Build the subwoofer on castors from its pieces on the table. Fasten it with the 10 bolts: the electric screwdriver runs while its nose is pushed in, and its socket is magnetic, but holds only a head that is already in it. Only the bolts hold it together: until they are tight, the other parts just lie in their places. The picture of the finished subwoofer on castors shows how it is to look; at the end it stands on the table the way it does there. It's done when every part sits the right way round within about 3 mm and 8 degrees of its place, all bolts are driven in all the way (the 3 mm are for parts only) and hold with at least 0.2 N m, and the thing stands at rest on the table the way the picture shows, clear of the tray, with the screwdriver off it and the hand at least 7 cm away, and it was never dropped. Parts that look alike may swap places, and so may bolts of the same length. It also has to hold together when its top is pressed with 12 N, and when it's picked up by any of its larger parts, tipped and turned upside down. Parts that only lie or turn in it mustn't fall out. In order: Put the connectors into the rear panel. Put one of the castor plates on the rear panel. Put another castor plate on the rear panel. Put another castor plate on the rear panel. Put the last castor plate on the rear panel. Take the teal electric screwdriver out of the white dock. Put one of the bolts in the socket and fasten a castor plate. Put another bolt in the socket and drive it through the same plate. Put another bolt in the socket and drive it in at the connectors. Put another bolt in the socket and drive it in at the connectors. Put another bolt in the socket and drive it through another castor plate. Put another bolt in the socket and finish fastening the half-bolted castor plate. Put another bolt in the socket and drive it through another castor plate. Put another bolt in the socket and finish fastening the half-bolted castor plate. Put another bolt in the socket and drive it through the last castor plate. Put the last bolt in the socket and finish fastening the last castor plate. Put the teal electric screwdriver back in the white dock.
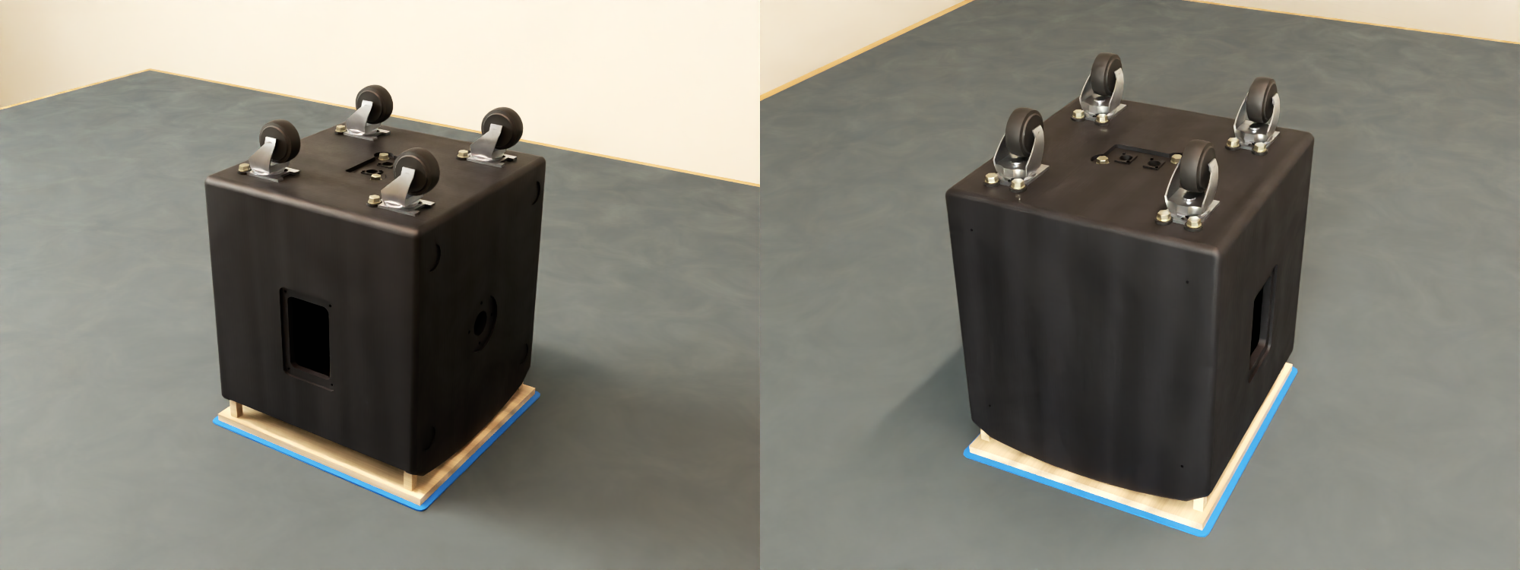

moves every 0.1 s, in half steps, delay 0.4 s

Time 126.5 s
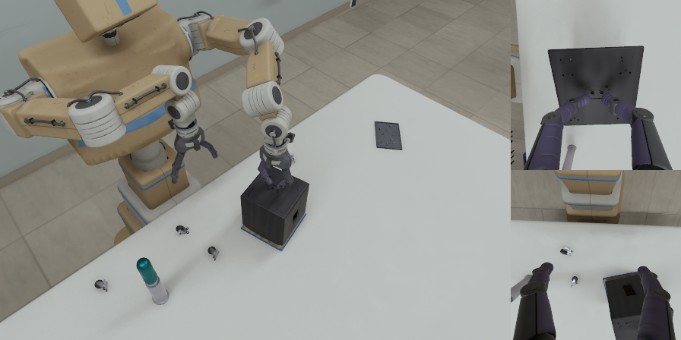C549 R448707436500600500575500566126t500426646i500574647e411629402 L508709421501600500584499446016t500517646i500484647e499627473

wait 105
R494490495500504497500t500502501i500497501 L497490502
R490478482501510494500t500506502i500490503e480478475 L497472502e487480499
R482460464502522489500t500513504i500480505e457456457 L496456512500504500500
R473440448506532484500t500523505i500465505e433440439 L496448537500508500500e510448535
R466432434509538481500t500521503i500468503e409432429 L496448561500510500500
R459436424511540480500t500522500i500467498e390434430 L496452581500512500500e533446575
R454452417511542480500t500510498i500485497e383456430 L495456591501514502500
R454472413512542482500t500488496i500510495 L495456594501516502500e524458583
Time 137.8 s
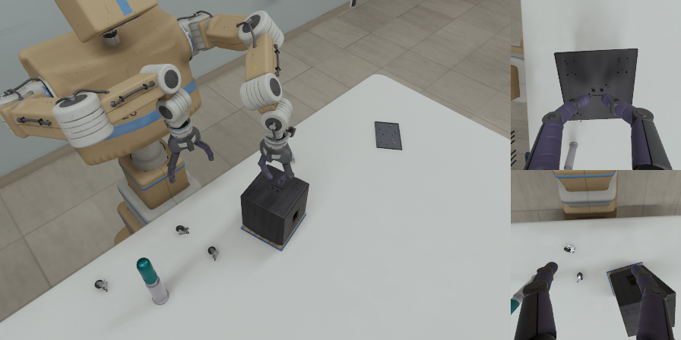C549 R446702430506600501582494557109t500435649i500560650e407624397 L508704423501600500583499444016t500517646i500484647e498623475

R455486407513540481500t500491495i500523496 L495454591501516502500
R455494404516540481500t500491496i500524497 L497456590504516502500
R456498402516540481500t500503498i500510498 L497458587504514502500e508472575
R454502403517540483500 L498464577503512500500
R452502404519540482500t500508500i500496500e378550473 L499470564501510502500
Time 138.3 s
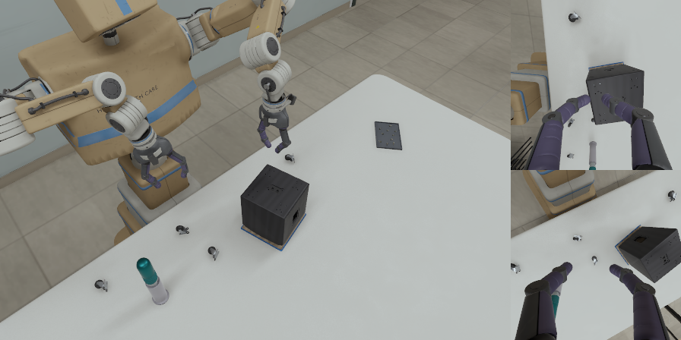C549 R436690409525597505594474521067t500450649i500534649e379612378 L507692444501600499575498434016t500517646i500484647e506609496

R453500401522538482500t500502500i500499500 L498478546501508502500
R453498398523538481500t500508500i500490500 L496486529503506500500
R455502397525538483500t500516499i500476498 L498492514
R458508405525536483500t500519498i500472496
R463518411527534483500t500529493i500461488
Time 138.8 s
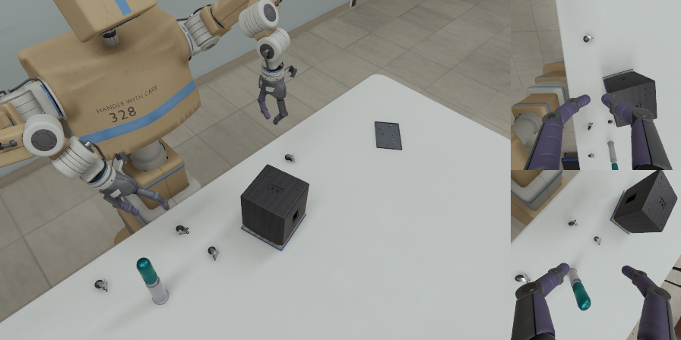C549 R425690384544589509589458482078t500453646i500548647e347624364 L507683463500600499568499426016t500517646i500484647e509603517

R465530422529532482500t500523494i500473491
R469542431530532484500t500493502i500514504
R472554442530532484500i500524508
R476570448530532484500
R481584455532532483500t500495502i500509502e486538505
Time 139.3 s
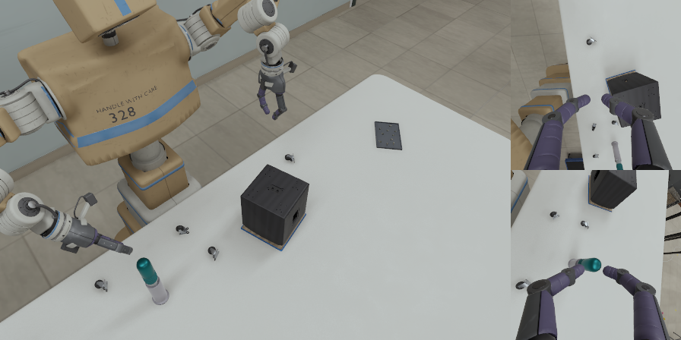C549 R415693359561578513570455444015t500480642i500512640e323638365 L506681466500600501566500425016t500517646i500484647e508602520

R486592463535530483500t500500501
R488600469536528482500t500502500i500497500
R489602474536526482500i500499500
R487598478536526485500
R489588484532522487500
